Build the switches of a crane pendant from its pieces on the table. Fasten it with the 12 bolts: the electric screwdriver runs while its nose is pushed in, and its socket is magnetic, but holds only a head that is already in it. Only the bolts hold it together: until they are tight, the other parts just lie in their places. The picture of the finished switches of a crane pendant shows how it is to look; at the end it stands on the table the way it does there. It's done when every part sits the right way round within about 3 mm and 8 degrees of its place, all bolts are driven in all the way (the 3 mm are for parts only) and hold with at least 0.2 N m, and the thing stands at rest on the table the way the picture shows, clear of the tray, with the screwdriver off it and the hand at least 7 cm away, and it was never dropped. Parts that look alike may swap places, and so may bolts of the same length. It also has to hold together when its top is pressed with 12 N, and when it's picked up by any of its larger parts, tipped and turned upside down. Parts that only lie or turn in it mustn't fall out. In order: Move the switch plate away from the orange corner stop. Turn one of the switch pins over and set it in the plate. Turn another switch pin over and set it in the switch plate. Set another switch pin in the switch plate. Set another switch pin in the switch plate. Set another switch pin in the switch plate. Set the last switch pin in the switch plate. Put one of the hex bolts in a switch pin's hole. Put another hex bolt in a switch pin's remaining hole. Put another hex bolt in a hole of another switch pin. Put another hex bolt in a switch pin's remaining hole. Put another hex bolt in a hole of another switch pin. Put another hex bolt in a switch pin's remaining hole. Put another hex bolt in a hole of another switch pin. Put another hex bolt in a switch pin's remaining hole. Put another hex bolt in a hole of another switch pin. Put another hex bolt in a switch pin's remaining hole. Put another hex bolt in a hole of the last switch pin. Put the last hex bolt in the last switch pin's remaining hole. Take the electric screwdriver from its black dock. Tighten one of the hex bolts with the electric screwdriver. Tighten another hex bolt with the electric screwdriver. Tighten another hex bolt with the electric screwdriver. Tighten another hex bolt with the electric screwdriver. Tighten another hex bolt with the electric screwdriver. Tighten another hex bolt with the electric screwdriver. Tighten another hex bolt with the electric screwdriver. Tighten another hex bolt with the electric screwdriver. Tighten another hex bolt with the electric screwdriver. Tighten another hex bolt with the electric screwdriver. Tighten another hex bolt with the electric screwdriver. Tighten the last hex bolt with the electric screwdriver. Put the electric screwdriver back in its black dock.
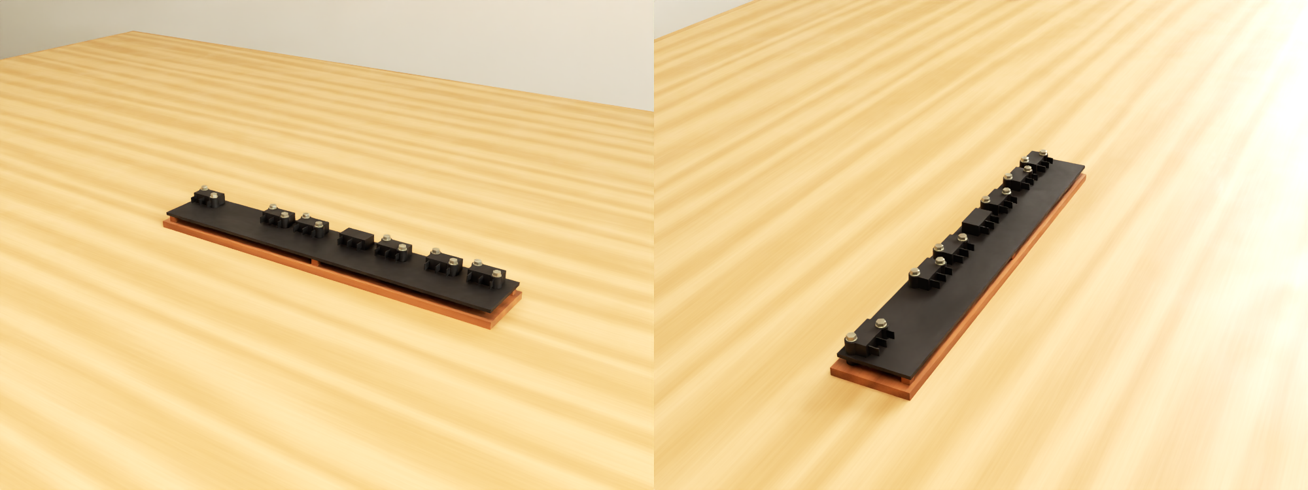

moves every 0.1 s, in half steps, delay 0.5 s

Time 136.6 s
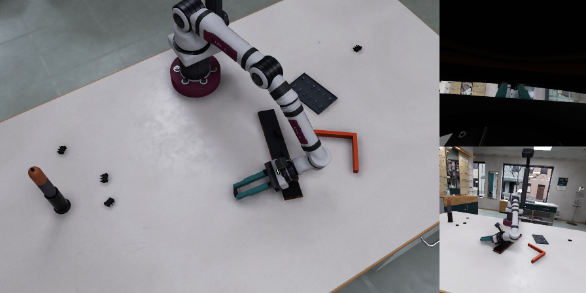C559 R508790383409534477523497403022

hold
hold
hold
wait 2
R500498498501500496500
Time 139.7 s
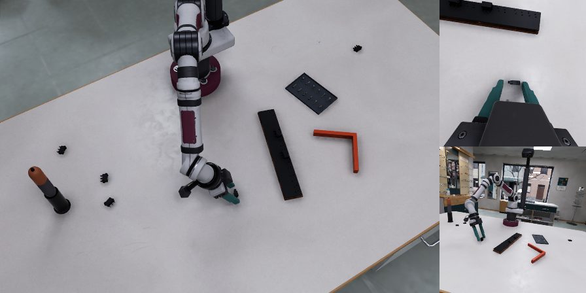C559 R506793382546588514524503403041

hold
hold
R500502500500500500497
hold
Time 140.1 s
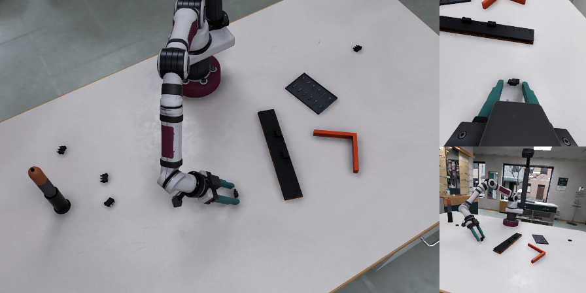C559 R506794382563575518524502403041

R500500500500500500497
hold
hold
hold
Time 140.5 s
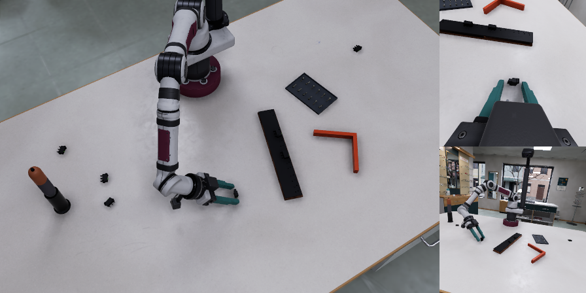C559 R506794382566573518524502403037

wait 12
R500500500500500500497
R500500500500500500508
hold
R500500500500500500497
hold
hold
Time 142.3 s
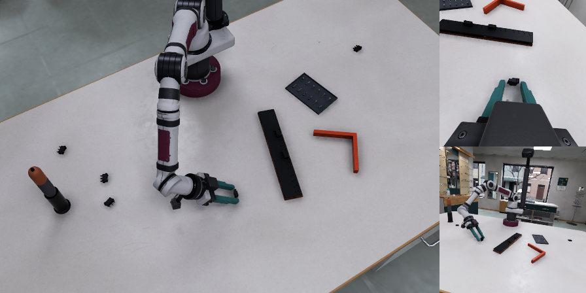C559 R506794382566573518524502403034

R500500500500500500497
hold
R500500500500500500497
hold
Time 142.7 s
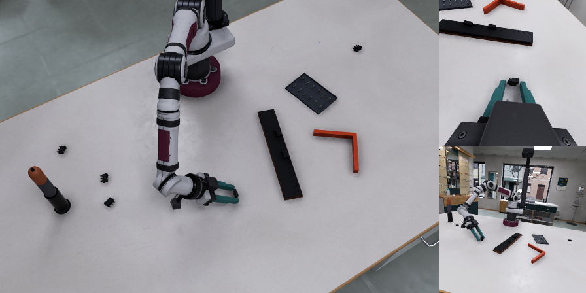C559 R506794382566573518524502403031

R500500500500500500497
hold
hold
hold
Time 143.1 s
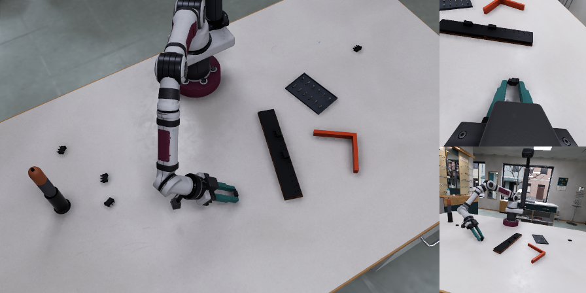C559 R506794382566573518524502403023

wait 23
R500496500500498502500
R502490500499496504500
R504486499498492511500
R508488500498486519500
R512488499495480526500
R514490499493476532500
R516490500490474537500
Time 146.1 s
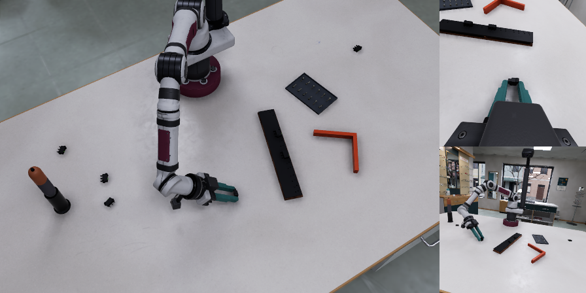C559 R506794382565574519525503403022

R519488502486474540500
R521488502484472540500
R523490501484472540500
R522490499482472541500
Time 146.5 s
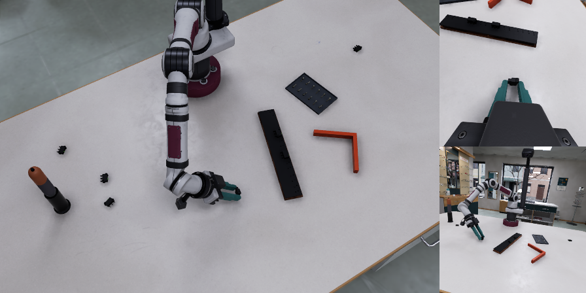C559 R508791382551583523535504407022

R520490500478472540500
R522492499478472538500
R524492499476472538500
R527494500475470536500
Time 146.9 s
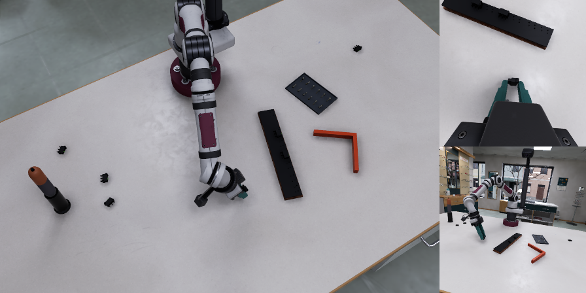C559 R513788382520596521552508415022

R527494500474470532500
R527496500472468531500
R529498500472466529500
R531498499471464527500
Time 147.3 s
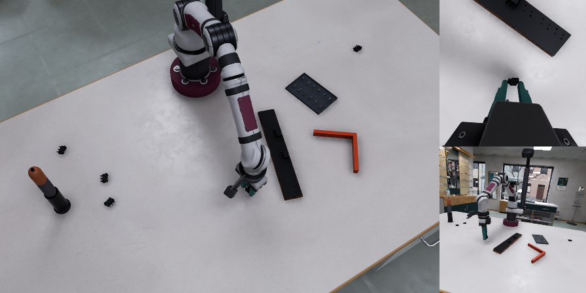C559 R518786382488599507565513425022

R533496499472462522500
R533496501471460519500
R535496501472458514500
R537496502475456509500
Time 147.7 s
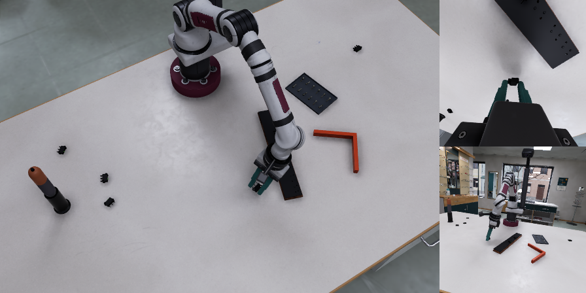C559 R524785383466592482577516439022

R538498504477454505500
R540500504482454500500
R544500503487456495500
R544502503492458490500
